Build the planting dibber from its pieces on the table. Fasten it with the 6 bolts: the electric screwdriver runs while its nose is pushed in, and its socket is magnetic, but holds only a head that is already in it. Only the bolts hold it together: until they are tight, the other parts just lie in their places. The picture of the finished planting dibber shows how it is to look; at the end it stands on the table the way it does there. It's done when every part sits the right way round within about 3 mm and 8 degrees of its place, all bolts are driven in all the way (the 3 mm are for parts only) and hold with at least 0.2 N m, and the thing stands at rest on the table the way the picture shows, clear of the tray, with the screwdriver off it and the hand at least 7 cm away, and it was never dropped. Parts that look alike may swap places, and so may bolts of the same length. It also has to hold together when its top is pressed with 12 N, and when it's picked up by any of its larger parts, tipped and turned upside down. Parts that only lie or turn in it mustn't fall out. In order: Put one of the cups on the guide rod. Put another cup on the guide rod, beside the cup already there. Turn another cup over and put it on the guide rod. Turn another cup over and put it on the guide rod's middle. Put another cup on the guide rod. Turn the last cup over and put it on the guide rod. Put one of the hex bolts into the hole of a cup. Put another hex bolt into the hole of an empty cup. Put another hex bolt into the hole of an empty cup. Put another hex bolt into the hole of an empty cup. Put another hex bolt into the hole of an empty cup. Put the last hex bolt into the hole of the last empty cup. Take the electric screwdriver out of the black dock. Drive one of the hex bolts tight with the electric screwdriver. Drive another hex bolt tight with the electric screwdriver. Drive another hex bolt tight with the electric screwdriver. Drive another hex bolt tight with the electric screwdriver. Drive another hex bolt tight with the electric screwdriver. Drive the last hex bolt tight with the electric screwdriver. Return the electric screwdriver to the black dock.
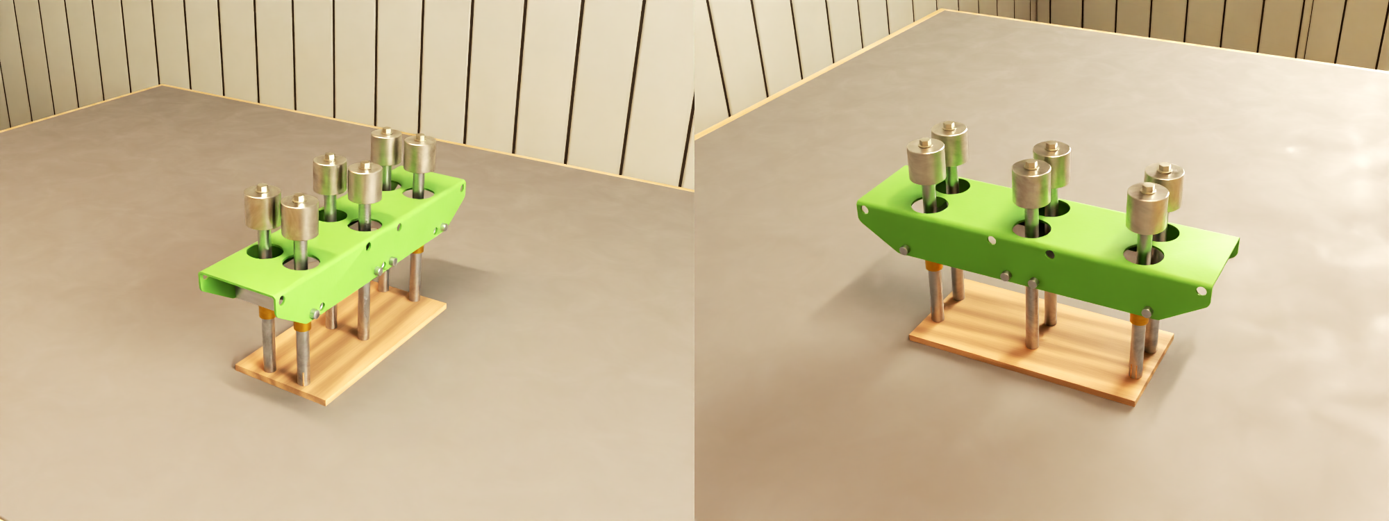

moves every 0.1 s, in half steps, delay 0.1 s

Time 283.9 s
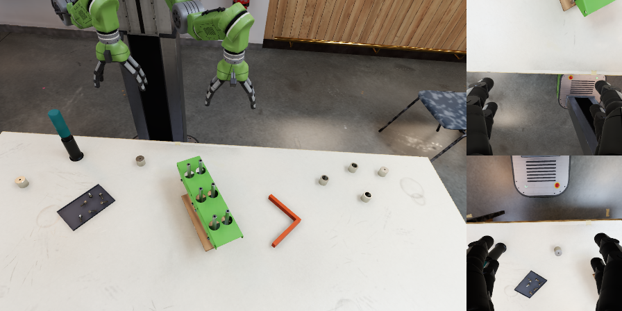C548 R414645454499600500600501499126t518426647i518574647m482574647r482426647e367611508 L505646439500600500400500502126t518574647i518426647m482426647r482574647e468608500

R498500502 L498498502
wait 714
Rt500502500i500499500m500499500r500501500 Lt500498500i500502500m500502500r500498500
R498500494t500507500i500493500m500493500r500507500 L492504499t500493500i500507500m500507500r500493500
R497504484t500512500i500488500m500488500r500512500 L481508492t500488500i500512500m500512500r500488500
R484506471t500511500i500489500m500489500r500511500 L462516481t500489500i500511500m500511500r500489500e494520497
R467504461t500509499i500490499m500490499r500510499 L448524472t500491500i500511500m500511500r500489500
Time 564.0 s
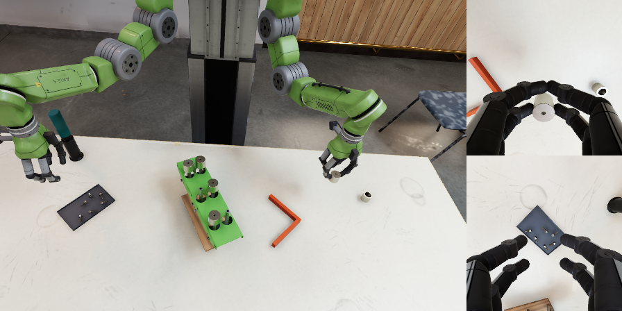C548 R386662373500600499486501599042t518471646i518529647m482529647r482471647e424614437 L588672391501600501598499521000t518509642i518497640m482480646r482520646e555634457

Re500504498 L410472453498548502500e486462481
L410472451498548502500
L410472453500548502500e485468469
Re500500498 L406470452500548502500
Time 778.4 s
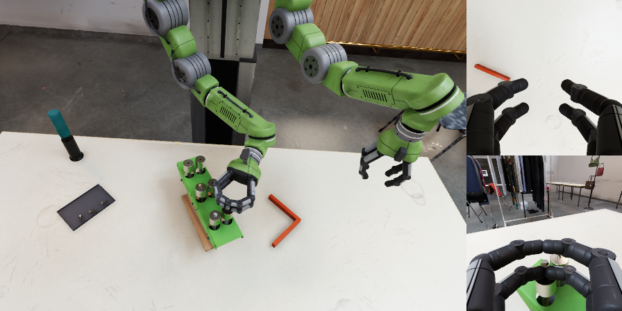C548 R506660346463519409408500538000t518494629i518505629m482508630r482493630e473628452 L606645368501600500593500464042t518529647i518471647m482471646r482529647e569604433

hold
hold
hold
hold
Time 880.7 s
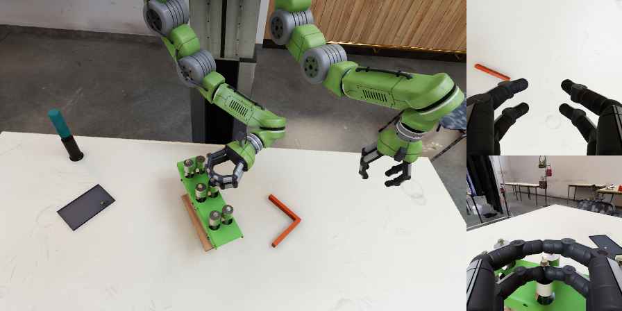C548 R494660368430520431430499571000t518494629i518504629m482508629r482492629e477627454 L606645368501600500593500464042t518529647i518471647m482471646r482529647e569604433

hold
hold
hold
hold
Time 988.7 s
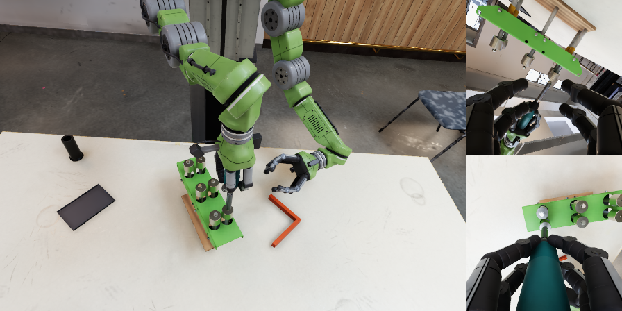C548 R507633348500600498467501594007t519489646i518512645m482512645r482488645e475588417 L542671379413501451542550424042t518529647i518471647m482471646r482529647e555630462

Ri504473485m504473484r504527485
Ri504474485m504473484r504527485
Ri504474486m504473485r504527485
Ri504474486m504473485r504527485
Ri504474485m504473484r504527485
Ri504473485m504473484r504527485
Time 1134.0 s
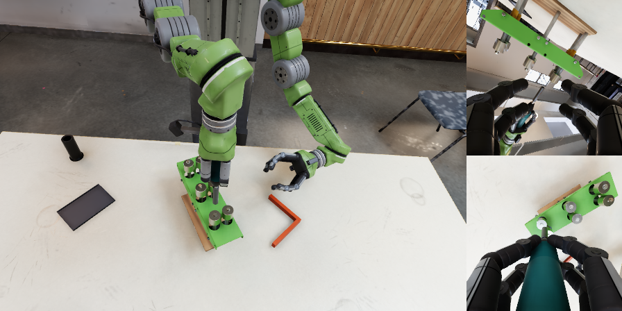C548 R498624348499600499505501600007t519489646i518512645m482512645r482488645e471583420 L542672383412501452542551425042t518529647i518471647m482471646r482529647e555630468

Ri505474486m505473485r505526485 B446501499
Ri505474486m505473485r505526485 B452501499
Ri505474486m505473485r505526485 B465501500
Ri505474486m505473485r505526485 B481501500
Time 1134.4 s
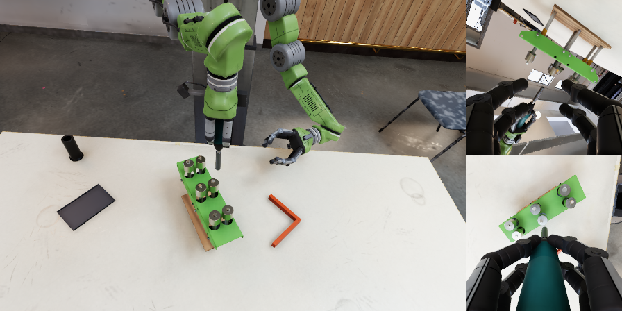C548 R499621374499600497505503600007t519489646i518512645m482512645r482488645e472583441 L542670409412500452542549424042t518529647i518471647m482471646r482529647e556630490

Ri505474486m505473485r505526485
Ri505474486m505473485r505526485
Ri505474486m505473485r505526485
Ri505474486m505473485r505526485
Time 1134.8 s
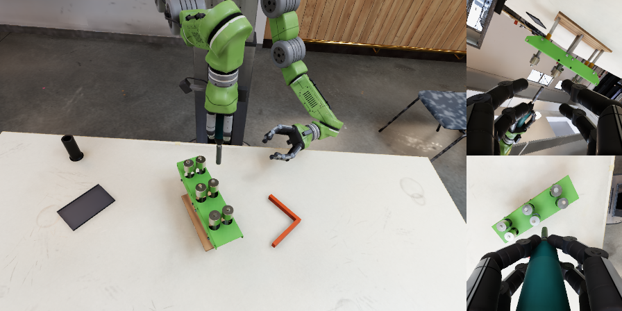C548 R499623376499600498506502600007t519489646i518512645m482512645r482488645e472583445 L542671411412501452542550424042t518529647i518471647m482471646r482529647e557630494

Ri505474486m505473485r505526485
Ri505474486m505473485r505526485
Ri505474486m505473485r505526485
Ri505474486m505473485r505526485
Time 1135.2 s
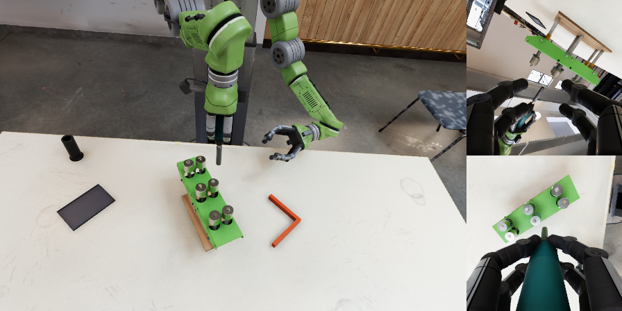C548 R499623377499600498506502600007t519489646i518512645m482512645r482488645e472583446 L542671412412501452542550424042t518529647i518471647m482471646r482529647e556630494

Ri505474486m505473485r505526485
Ri505474486m505473485r505526485
Ri505474486m505473484r505526485
Ri505474486m505473484r505526485
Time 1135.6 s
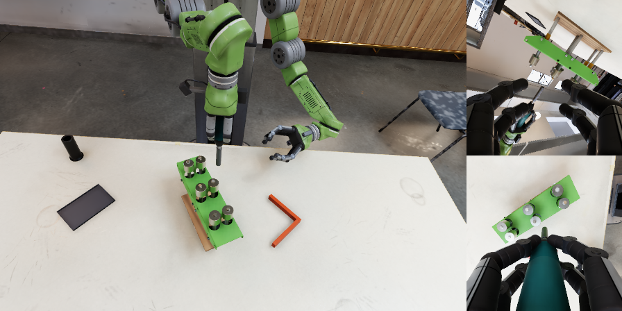C548 R499623376499600498506502600007t519489646i518512645m482512645r482488645e472583446 L542671411412501452542550424042t518529647i518471647m482471646r482529647e556630494

Ri505474486m505473485r505526485
Ri505474486m505473485r505526485
Ri505474486m505473485r505526485
Ri505474486m505473484r505526485
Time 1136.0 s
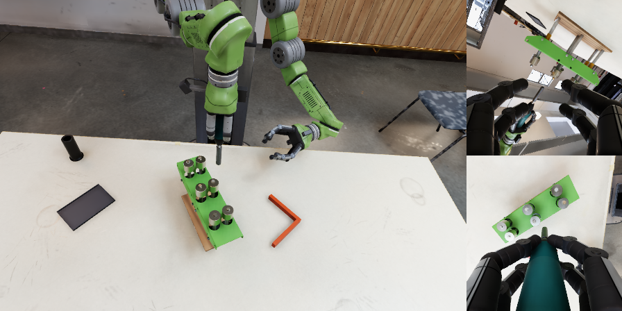C548 R499623377499600498506502600007t519489646i518512645m482512645r482488645e472583446 L542671411412501452542550424042t518529647i518471647m482471646r482529647e556630494

Ri505474486m505473484r505526485
Ri505474486m505473485r505526485
Ri505474486m505473485r505526485
Ri505474486m505473485r505526485
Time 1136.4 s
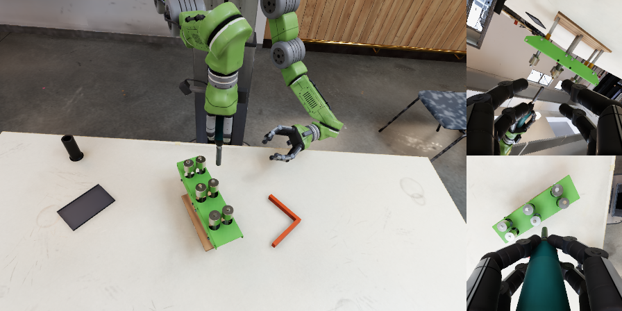C548 R499623376499600498506502600007t519489646i518512645m482512645r482488645e472583446 L542671411412501452542550424042t518529647i518471647m482471646r482529647e556630494

Ri505474486m505473484r505526485
Ri505474486m505473484r505526485
Ri505474486m505473485r505526485
Ri505474486m505473485r505526485
Ri505474486m505473485r505526485
Ri505474486m505473484r505526485
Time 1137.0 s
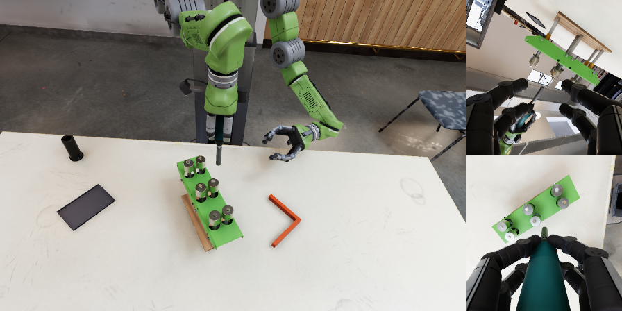C548 R499623376499600498506502600007t519489646i518512645m482512645r482488645e472583446 L542671411412501452542550424042t518529647i518471647m482471646r482529647e556630494

Ri505474486m505473484r505526485
Ri505474486m505473485r505526485
Ri505474486m505473485r505526485
Ri505474486m505473485r505526485
Ri505474486m505473484r505526485
Ri505474486m505473484r505526485
Ri505474486m505473484r505526485
Ri505474486m505473485r505526485
Ri505474486m505473485r505526485
Ri505474486m505473485r505526485
Ri505474486m505473484r505526485
Ri505474486m505473484r505526485
Ri505474486m505473485r505526485
Ri505474486m505473485r505526485
Ri505474486m505473485r505526485
Ri505474486m505473484r505526485
Ri505474486m505473484r505526485
Ri505474486m505473484r505526485
Ri505474486m505473485r505526485
Ri505474486m505473485r505526485
Ri505474486m505473484r505526485
Ri505474486m505473484r505526485
Ri505474486m505473484r505526485
Ri505474486m505473485r505526485
Ri505474486m505473485r505526485
Ri505474486m505473484r505526485
Ri505474486m505473484r505526485
Ri505474486m505473484r505526485
Ri505474486m505473485r505526485
Ri505474486m505473485r505526485
Ri505474486m505473484r505526485
Ri505474486m505473484r505526485
Ri505474486m505473484r505526485
Ri505474486m505473485r505526485
Ri505474486m505473485r505526485
Ri505474486m505473484r505526485
Ri505474486m505473484r505526485
Ri505474486m505473484r505526485
Ri505474486m505473485r505526485
Ri505474486m505473485r505526485
Ri505474486m505473484r505526485
Ri505474486m505473484r505526485
Ri505474486m505473484r505526485
Ri505474486m505473485r505526485
Ri505474486m505473485r505526485
Ri505474486m505473484r505526485
Ri505474486m505473484r505526485
Ri505474486m505473484r505526485
Ri505474486m505473485r505526485
Ri505474486m505473485r505526485
Ri505474486m505473485r505526485
Ri505474486m505473484r505526485
Ri505474486m505473484r505526485
Ri505474486m505473484r505526485
Ri505474486m505473485r505526485
Ri505474486m505473485r505526485
Ri505474486m505473484r505526485
Ri505474486m505473484r505526485
Ri505474486m505473484r505526485
Ri505474486m505473485r505526485
Ri505474486m505473485r505526485
Ri505474486m505473485r505526485
Ri505474486m505473484r505526485
Ri505474486m505473484r505526485
R494496500i505474486m505473484r505526485
R490498497500502500500i505474486m505473485r505526485
R481500488500506500500i505474486m505473485r505526485
R470498474500512500500i505474486m505473484r505526485
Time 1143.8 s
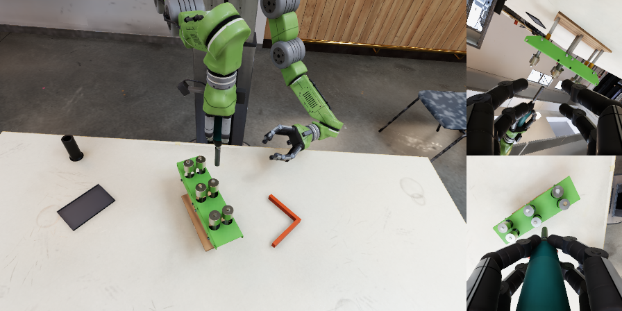C548 R498623376499600498507502600007t519489646i518512645m482512645r482488645e472583445 L542671411412501452542550424042t518529647i518471647m482471646r482529647e556630494

R463498467500516500500i506474486m505473484r505526485
R461502463498518500500i506474486m505473484r505526485
R465508469498516498500i506474486m505473485r505526485
R474512480498514498500i506474486m505473485r505526485
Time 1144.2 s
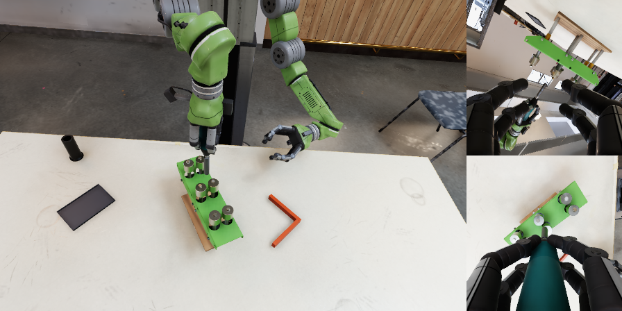C548 R491625368499600499518501598007t519489646i518512645m482512645r482488645e469582440 L542671411412501452542550424042t518529647i518471647m482471646r482529647e556630494

R483516491498510500500i506474486m505473485r505526485
R490516499498506500500i506474486m505473484r505526485
R494512502500504500500i506474486m505473484r505526485
Ri506474486m505473485r505526485
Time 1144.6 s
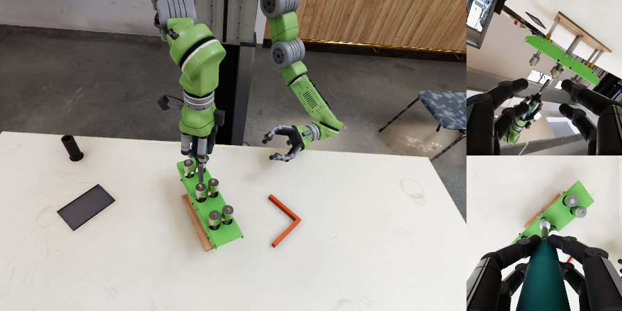C548 R488629365499600499525502597007t519489646i518512645m482512645r482488645e468583438 L542671411412501452542550424042t518529647i518471647m482471646r482529647e556630494

R498498502i506474486m505473485r505526485
Ri506474486m505473485r505526485
Ri506474486m505473485r505526485
Ri506474486m505473485r505526485
Ri506474486m505473484r505526485
Ri506474486m505473484r505526485
Ri506474486m505473485r505526485
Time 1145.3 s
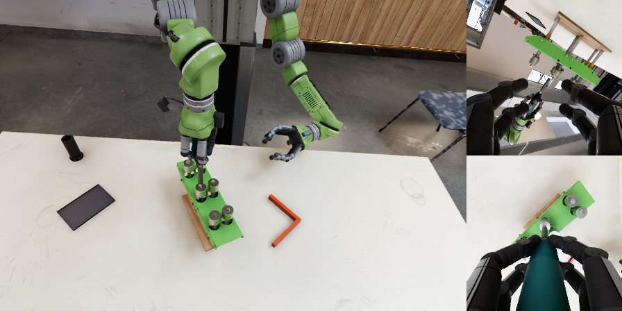C548 R488629365499600499525501597007t519489646i518512645m482512645r482488645e468584438 L542671411412501452542550424042t518529647i518471647m482471646r482529647e556630494

Ri506474486m505473485r505526485
Ri506474486m505473485r505526485
Ri506474486m505473485r505526485
Ri506474486m505473485r505526485
Ri506474486m505473485r505526485
Ri506474486m505473484r505526485
Ri506474486m505473484r505526485
Ri506474486m505473485r505526485
Ri506474486m505473485r505526485
Ri506474486m505473485r505526485
Ri506474486m505473485r505526485
Ri506474486m505473485r505526485
Ri506474486m505473485r505526485
Ri506474486m505473485r505526485
Ri506474486m505473484r505526485
Ri506474486m505473484r505526485
Ri506474486m505473485r505526485
Ri506474486m505473485r505526485
Ri506474486m505473485r506526485
Ri506474486m505473485r506526485
Ri506474486m505473485r506526485
Ri506474486m505473485r506526485
Ri506474486m505473485r506526485
Ri506474486m506473485r506526485
Ri506474486m506473485r506526485
Ri506474486m506473484r506526485
Ri506474486m506473484r506526485
Ri506474486m506473485r506526485
Ri506474486m506473485r506526485
Ri506474486m506473485r506526485
Ri506474486m506473485r506526485
Ri506474486m506473485r506526485
Ri506474486m506473485r506526485
Ri506474486m506473485r506526485
Ri506474486m506473485r506526485
Ri506474486m506473485r506526485
Ri506474486m506473485r506526485
Ri506474486m506473484r506526485
Ri506474486m506473484r506526485
Ri506474486m506473485r506526485
Ri506474486m506473485r506526485
Ri506474486m506473485r506526485
Ri506474486m506473485r506526485
Ri506474486m506473485r506526485
Ri506474486m506473485r506526485
Ri506474486m506473485r506526485
Ri506474486m506473485r506526485
Ri506474486m506473485r506526485
Ri506474486m506473485r506526485
Ri506474486m506473485r506526485
Ri506474486m506473485r506526485
Ri506474486m506473484r506526485
Ri506474486m506473484r506526485
Ri506474486m506473485r506526485
Ri506474486m506473485r506526485
Ri506474486m506473485r506526485
Ri506474486m506473485r506526485
Ri506474486m506473485r506526485
Ri506474486m506473485r506526485
Ri506474486m506473485r506526485
Ri506474486m506473485r506526485
Ri506474486m506473485r506526485
Ri506474486m506473485r506526485
Ri506474486m506473485r506526485
Ri506474486m506473485r506526485
Ri506474486m506473484r506526485
Ri506474486m506473484r506526485
Ri506474486m506473485r506526485
Ri506474486m506473485r506526485
Ri506474486m506473485r506526485
Ri506474486m506473485r506526485
Ri506474486m506473485r506526485
Ri506474486m506473485r506526485
Ri506474486m506473484r506526485
Ri506474486m506473484r506526485
Ri506474486m506473485r506526485
Ri506474486m506473485r506526485
Ri506474486m506473485r506526485
Ri506474486m506473485r506526485
Ri506474486m506473484r506526485
Ri506474486m506473484r506526485
Ri506474486m506473485r506526485
Ri506474486m506473485r506526485
Ri506474486m506473485r506526485
Ri506474486m506473485r506526485
Ri506474486m506473484r506526485
Ri506474486m506473484r506526485
Ri506474486m506473485r506526485
Ri506474486m506473485r506526485
Ri506474486m506473485r506526485
Ri506474486m506473484r506526485
Ri506474486m506473484r506526485
Ri506474486m506473485r506526485
Ri506474486m506473485r506526485
Ri506474486m506473485r506526485
Ri506474486m506473485r506526485
Ri506474486m506473484r506526485
Ri506474486m506473484r506526485
Ri506474486m506473485r506526485
Ri506474486m506473485r506526485
R498498504i506474486m506473485r506526485
R496502504i506474486m506473485r506526485
R496508504i506474486m506473484r506526485
R496508504i506474486m506473484r506526485
R498506502i506474486m506473485r506526485
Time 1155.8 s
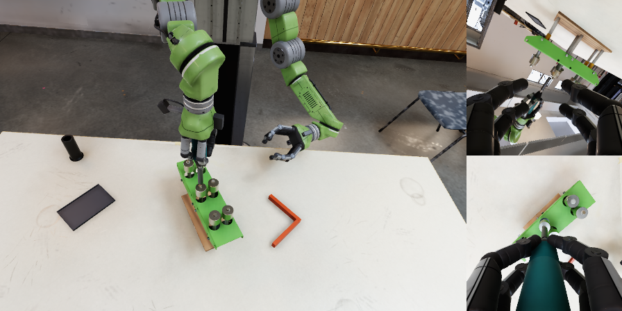C548 R488631365499600499525501597007t519489646i518512645m482512645r482488645e467585438 L542671411412501452542550424042t518529647i518471647m482471646r482529647e556630494

R498504500i506474486m506473485r506526485
R498502502i506474486m506473485r506526485
R496500504i506474486m506473484r506526485
R496500504i506474486m506473484r506526485
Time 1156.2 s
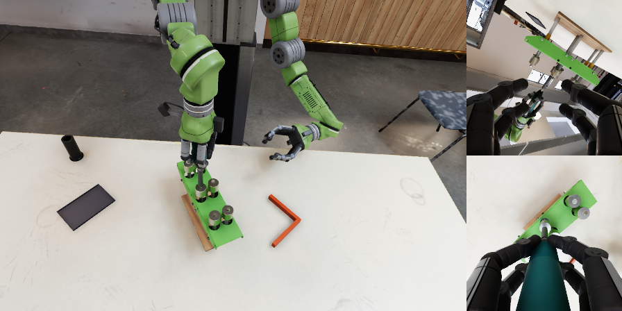C548 R488633365499600499525501597007t519489646i518512645m482512645r482488645e467585438 L542671411412501452542550424042t518529647i518471647m482471646r482529647e556630494

R496498502i506474486m506473485r506526485
Ri506474486m506473485r506526485
R494496502i506474486m506473485r506526485
R494496502i506474486m506473485r506526485
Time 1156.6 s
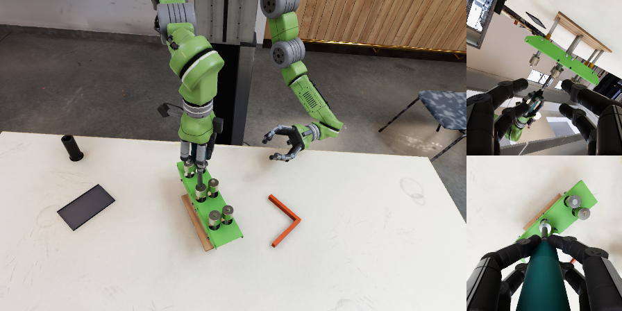C548 R487633365499600499525501597007t519489646i518512645m482512645r482488645e467586438 L542671411412501452542550424042t518529647i518471647m482471646r482529647e556630494

Ri506474486m506473485r506526485
R498498502i506474486m506473485r506526485
R498498504i506474486m506473485r506526485
R498498504i506474486m506473485r506526485
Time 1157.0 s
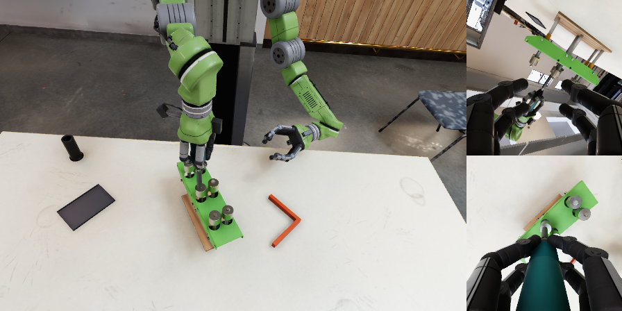C548 R487633365499600499525501597007t519489646i518512645m482512645r482488645e467586438 L542671411412501452542550424042t518529647i518471647m482471646r482529647e556630494

R500498504i506474486m506473485r506526485
R502498504i506474486m506473485r506526485
R502498506i506474486m506473485r506526485
Ri506474486m506473485r506526485
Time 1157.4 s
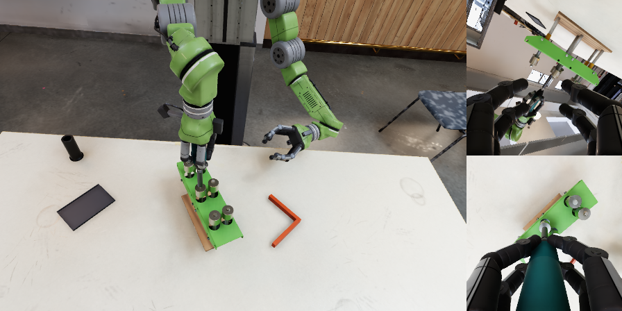C548 R487634365499600499525501597007t519489646i518512645m482512645r482488645e467586438 L542671411412501452542550424042t518529647i518471647m482471646r482529647e556630494

Ri506474486m506473485r506526485
Ri506474486m506473485r506526485
R498494504i506474486m506473485r506526485
Ri506474486m506473485r506526485
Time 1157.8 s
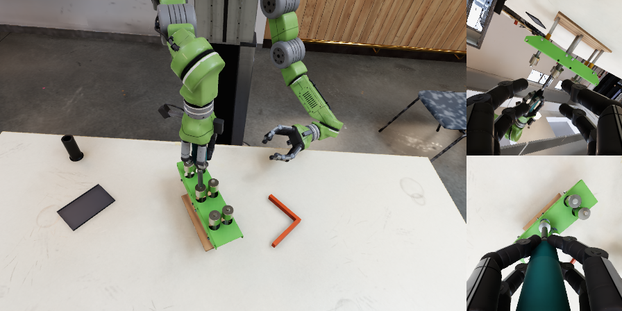C548 R488634365499600499525501597007t519489646i518512645m482512645r482488645e467586439 L542671411412501452542550424042t518529647i518471647m482471646r482529647e556630494

Ri506474486m506473485r506527485
Ri506474486m506473485r506527485
Ri506474486m506473485r506526485
Ri506474486m506473485r506526485
Ri506474486m506473485r506526485
Ri506474486m506473485r506526485
Ri506474486m506473485r506527485
Ri506474486m506473485r506527485
Ri506474486m506473485r506526485
Ri506474486m506473485r506526485
Ri506474486m506473485r506526485
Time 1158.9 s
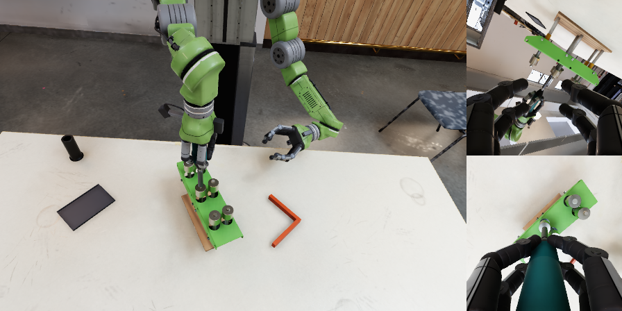C548 R488634365499600499525502597007t519489646i518512645m482512645r482488645e467586439 L542671411412501452542550424042t518529647i518471647m482471646r482529647e556630494

Ri506474486m506473485r506527485
Ri506474486m506473485r506527485
Ri506474486m506473485r506526485
Ri506474486m506473485r506526485
Ri506474486m506473485r506526485
Ri506474486m506473485r506527485
Ri506474486m506473485r506527485
Ri506474486m506473485r506527485
Ri506474486m506473485r506526485
Ri506474486m506473485r506526485
Ri506474486m506473485r506527485
Ri506474486m506473485r506527485
Ri506474486m506473485r506527485
Ri506474486m506473485r506526485
Ri506474486m506473485r506526485
Ri506474486m506473485r506527485
Ri506474486m506473485r506527485
Ri506474486m506473485r506527485
Ri506474486m506473485r506527485
Ri506474486m506473485r506527485
Ri506474486m506473485r506527485
Ri506474486m506473485r506527485
Ri506474486m506473485r506527485
Ri506474486m506473485r506527485
Ri506474486m506473485r506527485
Ri506474486m506473485r506527485
Ri506474486m506473485r506527485
Ri506474486m506473485r506527485
Ri506474486m506473485r506527485
Ri506474486m506473485r506527485
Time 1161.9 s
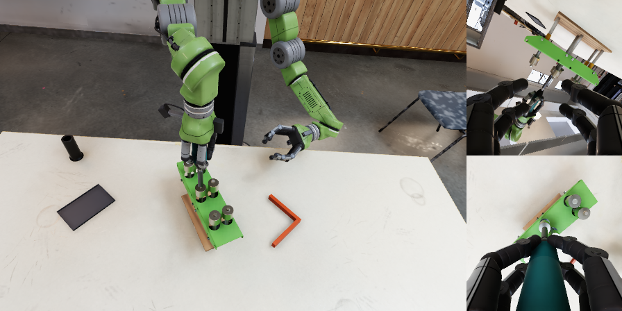C548 R488634365499600499525502597007t519489646i518512645m482512645r482488645e467586439 L542671411412501452542550424042t518529647i518471647m482471646r482529647e556630494

R498498502i506474486m506473485r506527485
Ri506474486m506473485r506527485
R496498504i506474486m506473485r506527485
Ri506474486m506473485r506527485
Ri506474486m506473485r506527485
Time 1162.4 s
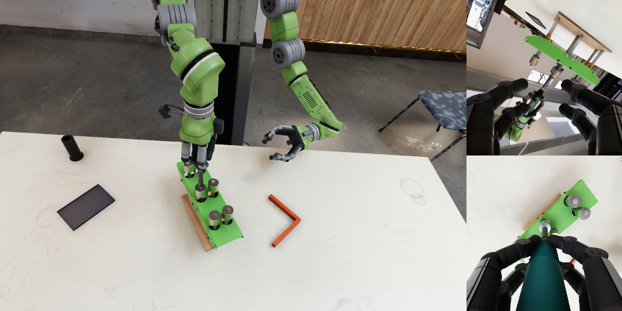C548 R488634365499600499525501597007t519489646i518512645m482512645r482488645e467586439 L542671411412501452542550424042t518529647i518471647m482471646r482529647e556630494

Ri506474486m506473485r506527485
Ri506474486m506473485r506527485
Ri506474486m506473485r506527485
Ri506474486m506473485r506527485
Ri506474486m506473485r506527485
Ri506474486m506473485r506527485
Ri506474486m506473485r506527485
R496498504i506474486m506473485r506527485
R496500504i506474486m506473485r506527485
Ri506474486m506473485r506527485
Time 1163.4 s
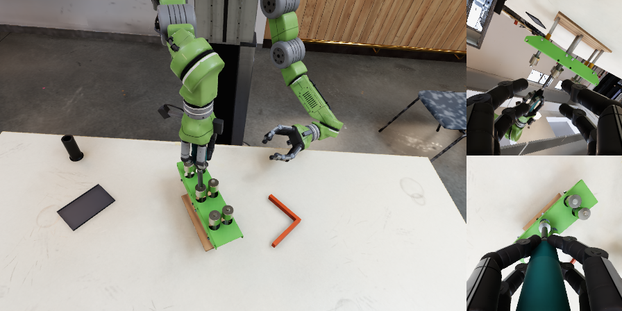C548 R487634365499600499525502597007t519489646i518512645m482512645r482488645e467587439 L542671411412501452542550424042t518529647i518471647m482471646r482529647e556630494

Ri506474486m506473485r506527485
Ri506474486m506473485r506527485
Ri506474486m506473485r506527485
Ri506474486m506473485r506527485
Ri506474486m506473485r506527485
Ri506474486m506473485r506527485
Ri506474486m506473485r506527485
Ri506474486m506473485r506527485
Ri506474486m506473485r506527485
Ri506474486m506473485r506527485
Ri506474486m506473485r506527485
Ri506474486m506473485r506527485
Ri506474486m506473485r506527485
Ri506474486m506473485r506527485
Ri506474486m506473485r506527485
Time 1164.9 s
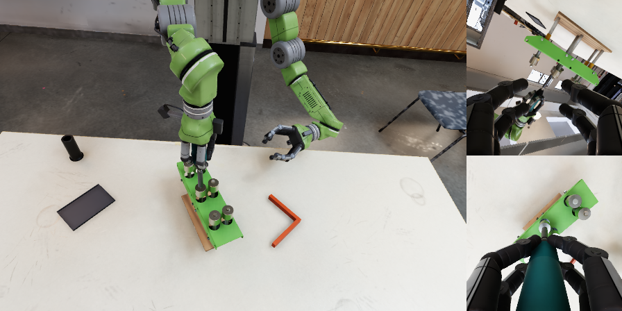C548 R487634365499600498525502597007t519489646i518512645m482512645r482488645e467587439 L542671411412501452542550424042t518529647i518471647m482471646r482529647e556630494

Ri506474486m506473485r506527485
Ri506474486m506473485r506527485
Ri506474486m506473485r506527485
Ri506474486m506473485r506527485
Ri506474486m506473485r506527485
Ri506474486m506473485r506527485
Ri506474486m506473485r506527485
Ri506474486m506473485r506527485
Ri506474486m506473485r506527485
Ri506474486m506473485r506527485
